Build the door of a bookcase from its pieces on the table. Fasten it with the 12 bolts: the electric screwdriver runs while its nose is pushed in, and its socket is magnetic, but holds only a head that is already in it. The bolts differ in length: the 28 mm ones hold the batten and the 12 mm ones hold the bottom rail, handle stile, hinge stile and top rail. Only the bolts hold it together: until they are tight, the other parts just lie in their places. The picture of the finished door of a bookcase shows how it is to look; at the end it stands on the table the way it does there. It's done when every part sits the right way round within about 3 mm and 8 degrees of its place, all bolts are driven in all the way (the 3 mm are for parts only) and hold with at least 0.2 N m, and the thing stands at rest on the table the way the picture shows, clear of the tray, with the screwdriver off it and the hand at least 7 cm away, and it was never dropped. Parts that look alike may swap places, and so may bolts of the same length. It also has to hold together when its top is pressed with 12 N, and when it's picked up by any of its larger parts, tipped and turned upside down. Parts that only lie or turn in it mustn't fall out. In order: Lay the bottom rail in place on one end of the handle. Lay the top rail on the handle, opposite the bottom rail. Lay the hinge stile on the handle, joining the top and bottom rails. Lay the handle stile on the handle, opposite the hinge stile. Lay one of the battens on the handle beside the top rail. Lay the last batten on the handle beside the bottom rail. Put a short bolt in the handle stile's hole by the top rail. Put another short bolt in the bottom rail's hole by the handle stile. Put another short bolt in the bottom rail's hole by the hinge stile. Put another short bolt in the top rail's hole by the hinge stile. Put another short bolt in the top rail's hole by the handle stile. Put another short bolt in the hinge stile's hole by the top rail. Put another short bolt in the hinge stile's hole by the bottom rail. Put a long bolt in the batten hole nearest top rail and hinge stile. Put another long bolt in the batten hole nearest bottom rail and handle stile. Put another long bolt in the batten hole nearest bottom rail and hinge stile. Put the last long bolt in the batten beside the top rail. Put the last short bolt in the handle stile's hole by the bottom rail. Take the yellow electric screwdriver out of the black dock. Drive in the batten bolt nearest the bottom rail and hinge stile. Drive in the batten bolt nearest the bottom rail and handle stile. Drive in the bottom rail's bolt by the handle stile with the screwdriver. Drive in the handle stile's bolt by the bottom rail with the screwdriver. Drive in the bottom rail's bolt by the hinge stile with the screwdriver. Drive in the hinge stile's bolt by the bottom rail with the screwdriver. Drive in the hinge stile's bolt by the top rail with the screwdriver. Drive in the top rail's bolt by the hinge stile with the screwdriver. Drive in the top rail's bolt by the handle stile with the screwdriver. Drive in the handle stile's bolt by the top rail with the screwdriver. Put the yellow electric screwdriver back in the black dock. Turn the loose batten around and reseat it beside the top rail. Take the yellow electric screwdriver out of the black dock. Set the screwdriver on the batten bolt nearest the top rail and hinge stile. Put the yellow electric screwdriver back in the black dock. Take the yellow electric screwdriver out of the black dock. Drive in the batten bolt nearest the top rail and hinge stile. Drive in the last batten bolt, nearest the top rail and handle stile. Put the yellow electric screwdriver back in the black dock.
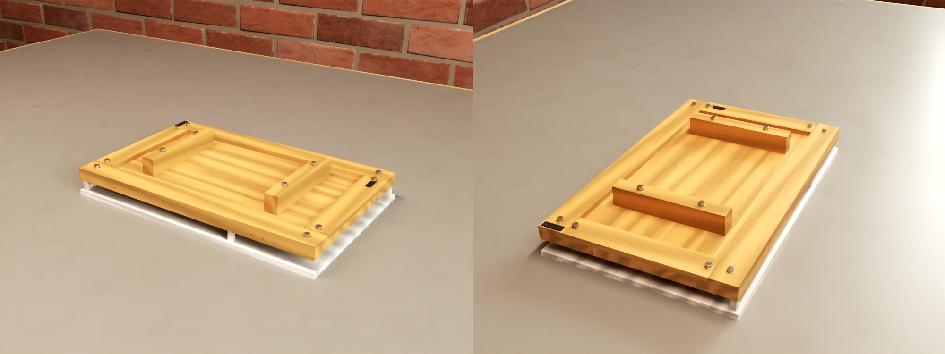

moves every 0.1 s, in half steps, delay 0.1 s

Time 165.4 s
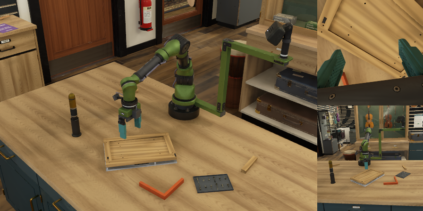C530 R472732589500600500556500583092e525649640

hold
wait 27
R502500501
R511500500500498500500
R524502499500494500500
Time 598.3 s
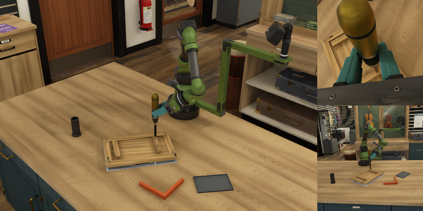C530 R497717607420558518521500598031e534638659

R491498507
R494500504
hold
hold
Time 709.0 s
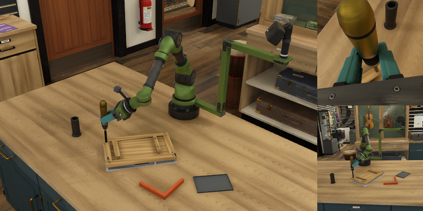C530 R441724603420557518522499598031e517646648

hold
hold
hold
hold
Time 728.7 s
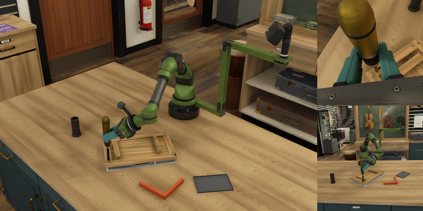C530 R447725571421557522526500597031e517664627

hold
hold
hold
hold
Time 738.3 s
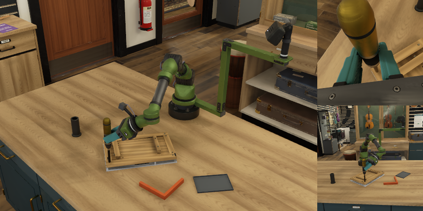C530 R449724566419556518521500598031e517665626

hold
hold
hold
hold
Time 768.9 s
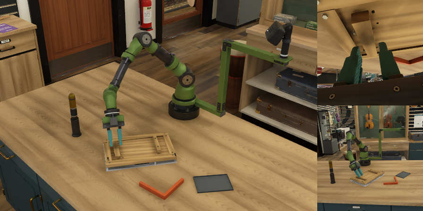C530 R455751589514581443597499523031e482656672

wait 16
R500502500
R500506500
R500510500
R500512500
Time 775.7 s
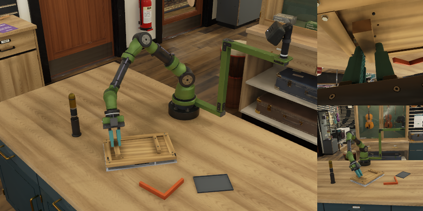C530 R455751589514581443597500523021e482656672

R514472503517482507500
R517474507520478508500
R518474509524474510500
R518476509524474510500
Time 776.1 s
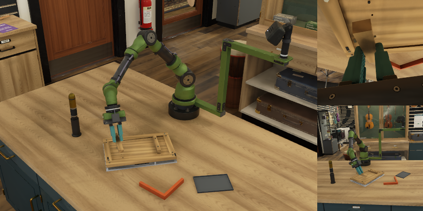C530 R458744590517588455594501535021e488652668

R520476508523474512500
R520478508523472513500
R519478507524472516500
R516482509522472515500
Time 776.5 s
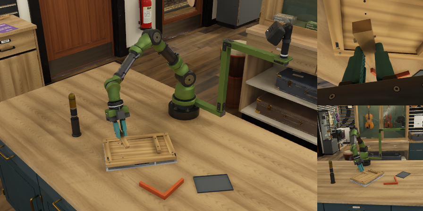C530 R462739592516595474585501553021e494650663

R517484507522474515500
R516486509521474517500
R515488506519472518500
R515490506518472520500
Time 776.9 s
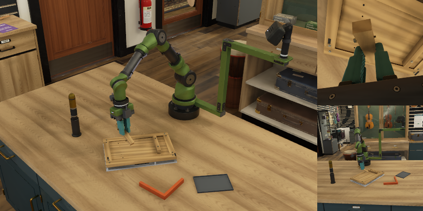C530 R465736593507599493572500569021e500648658

R515488506517474522500
R515488506515474521500
R515490506515472521500
R513490505514472523500
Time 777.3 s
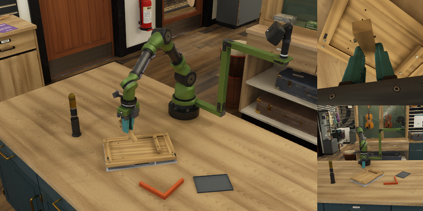C530 R469733595492600505556500583021e505646656

R512490503512474524500
R512490503512474524500
R514490503512474524500
R514490503509474525500
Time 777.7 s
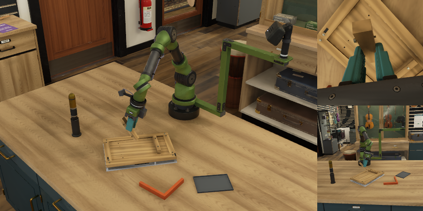C530 R471731596473596511538500592021e512644656

R513492501507472526500
R513494499505472526500
R513496499505474526500
R513498499503474525500
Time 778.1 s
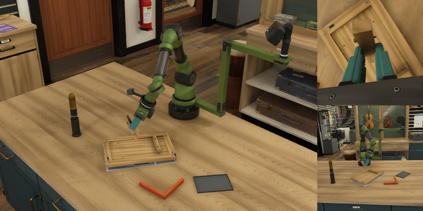C530 R474729596453588509518500598021e518641657

R513502499502472527500
R513502499500472528500
R514504497498474527500
R517506496499474525500
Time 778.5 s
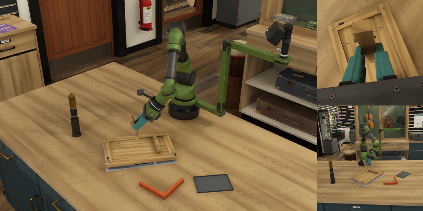C530 R477729596435576498498500600021e523639659

R514508497499476523500
R512514498498478521500
R510522497498482516500
R507526499497488512500
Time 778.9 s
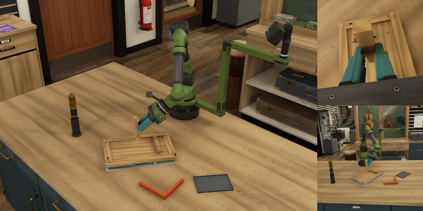C530 R480731595424564485480500598021e526639658

R504528500
R502526501
R500514500
hold
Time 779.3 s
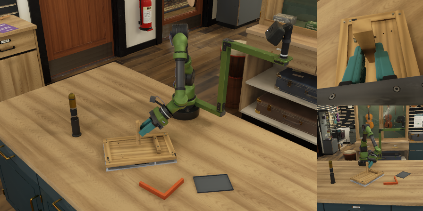C530 R481737595422559480475500597021e526641654

R500500500
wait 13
R500502500
R500506500
R501512498
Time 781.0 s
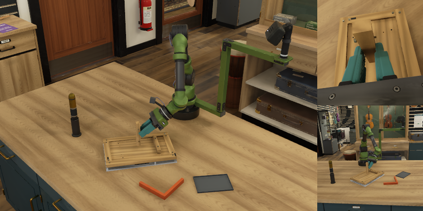C530 R481738595422559480475500597021e526641653

R501518498
R501520498500498500500
R500518500
R502514501
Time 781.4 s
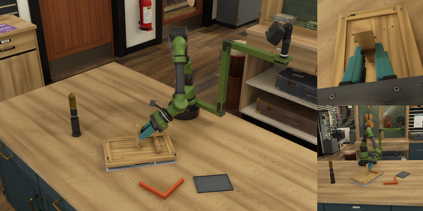C530 R481741594422559479474500597021e525643650

R502508501
R500504500
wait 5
R500502500500500500517
hold
hold
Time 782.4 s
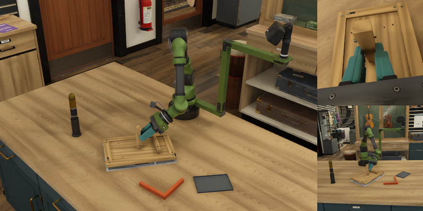C530 R481743594422559479474500597021e525644649

hold
hold
hold
hold
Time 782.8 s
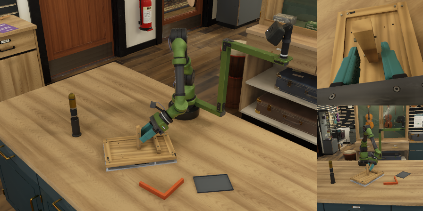C530 R481743594422559479474500596038e524644649

hold
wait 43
R504500501
R509496504
R517492505
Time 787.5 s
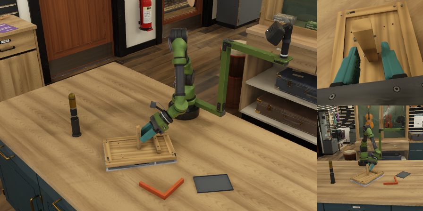C530 R482743595422559479474500597038e525644649

R526488506
R530484506500504500500
R530476506500508500503
R520466504501516498500
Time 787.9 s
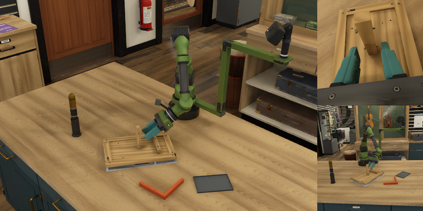C530 R487740596422559481476500597038e527642651

R511456500501522498500
R500450496501530498495
R491446494501534496494
R490450494500536496500
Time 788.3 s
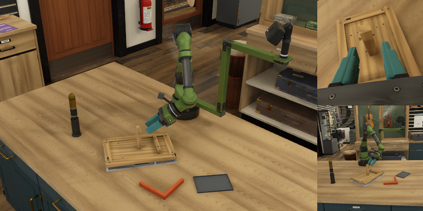C530 R489730596421561495494500600041e529641654

R490456492500538496497
R491466490500538496500
R491474490499536497500
R491484490501536498500
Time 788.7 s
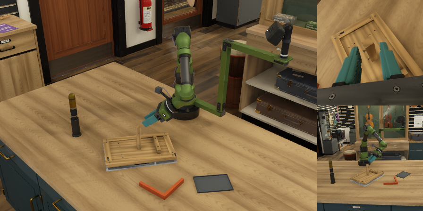C530 R487721594425564517521500598033e528642650

R494490489499538497500e485528457
R494496489499538497500
R491498490499536497503
R493500491499536497500
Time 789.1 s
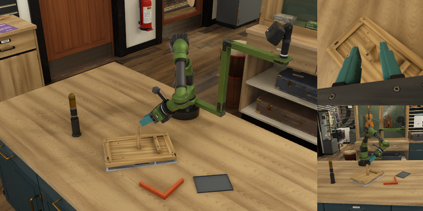C530 R486719592434565537548499588033e526648642

R494502489496536499497
R494506489496536499500
R494512489499538497500
R496522490499538497500
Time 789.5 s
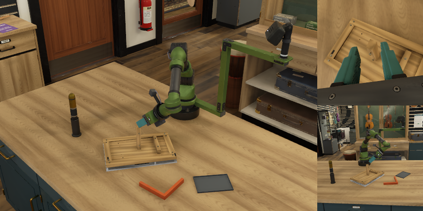C530 R484720589447567552570500571036e524655634

R496530488496536499500
R496540488496536499500
R496550488496536499500
R496554488496534499500
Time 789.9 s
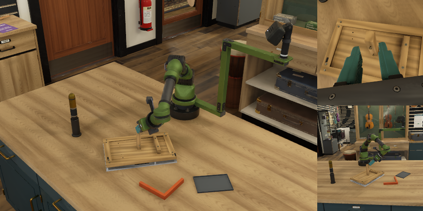C530 R484727587464569563587500549030e521666625

R496554490496532499500
R494552498498526499500
R493546506498518499500
R493534512498510499500
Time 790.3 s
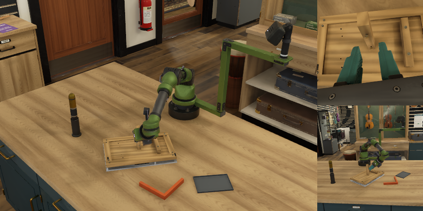C530 R483739585479570568596500529030e517678619

R494524515
R496512511500502500500
hold
hold
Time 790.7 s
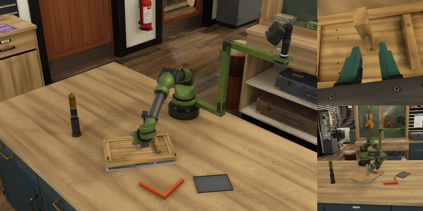C530 R482743588482571568597500526030e514679619

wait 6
R500502500
R501504503
R500506504
R498506506
R496510509
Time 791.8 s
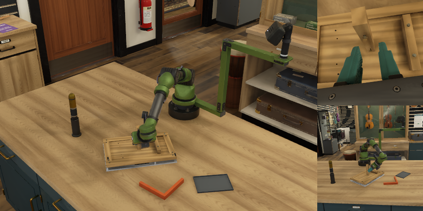C530 R482744588482571569597500526030e514678619

R497512512
R496512511
R496512511
R497510512
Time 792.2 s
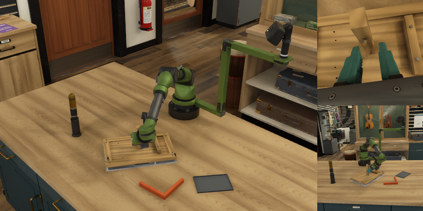C530 R481746591482571569597500526030e512677620

R498510510
hold
R499502502
R500500500500500500470
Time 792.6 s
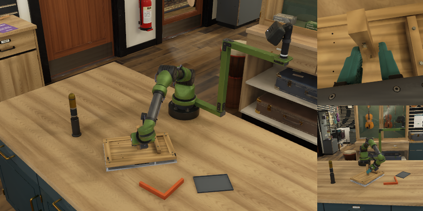C530 R480748592482571568597500526030e512676621

hold
R500500500
hold
hold
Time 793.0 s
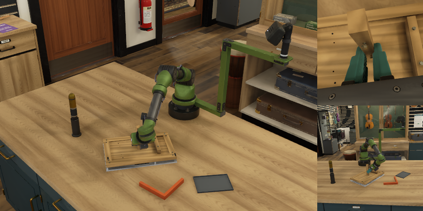C530 R480748592482571568597500526015e512676621

hold
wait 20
R498498499496500499500
R494496500492500499500
R488490497484500496500
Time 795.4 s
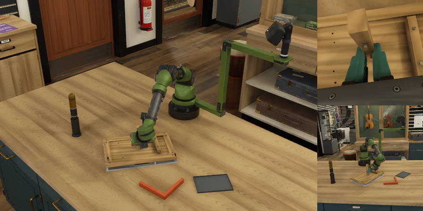C530 R480748592482572567597500526015e511676622

R487484495479500494500e474464533
R483482495471502493500
R479480494467502491500
R477480493465502490500
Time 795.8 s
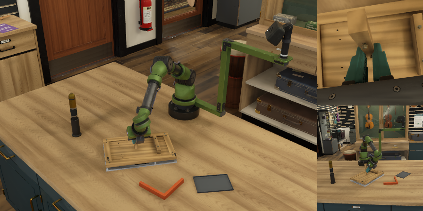C530 R477745592486583553597500525015e506668628

R477480493465502490500
R477484493465502490500
R480488492465500490500
R478492491464500492500
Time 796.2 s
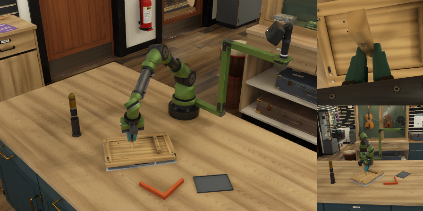C530 R472741590493595530597499524015e501659639

R478494491464502492500
R478496491465502490500
R478496491463502490500
R478496491462502491500
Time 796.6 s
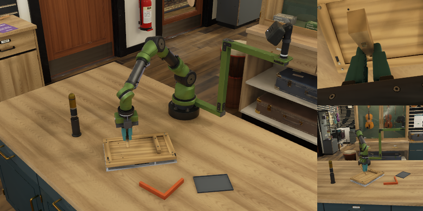C530 R467740588500600504597499523015e498654650

R478496491464502492500
R477498493464500492500
R475500492464500492500
R478502491464502492500
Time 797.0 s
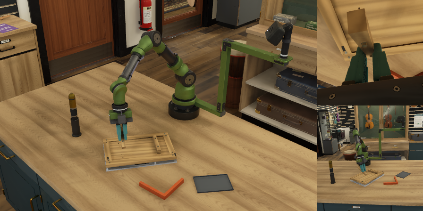C530 R462740586506597477597500523015e493651660

R478506491465502490500
R477510493464502492500
R475514492464502492500
R477514493466500493500
